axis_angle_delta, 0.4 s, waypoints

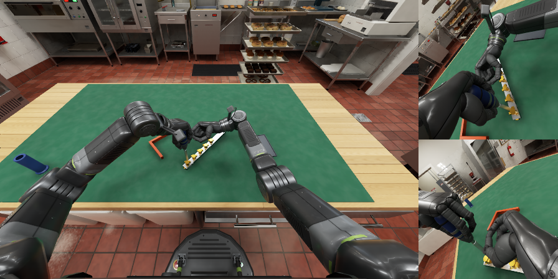R 499 69 119, -73 61 -32, 64 77 0, 0, tips 17 43 106, 19 51 108, 7 45 63, -10 43 56, -22 42 51. L 459 103 155, -1 -2 -100, -87 50 0, 25, tips 14 -24 124, 25 -64 125, 6 -65 125, -10 -43 56, -22 -42 51. Base. Head 0 46. Camera 106 1 588, 65 0 -76, 0 -100 0

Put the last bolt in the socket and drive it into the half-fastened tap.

right position: 0.0 0.0 0.0; gripper: 0.1; thumb: 0.3 1.6 -1.2; index: 0.4 -1.6 -1.2; middle: 0.0 0.0 0.0; ring: 0.0 0.0 0.0; little: 0.1 0.0 0.1
left position: 0.0 -0.3 -0.7; rotation: 0.13 0.19 0.97 0.7; gripper: 1.1; thumb: 0.4 -3.4 -1.3; index: -0.3 1.7 -0.6; middle: 0.0 1.5 -0.7; ring: 0.0 0.0 0.0; little: 0.0 0.0 0.0
base: 0.0 0.1 0.0
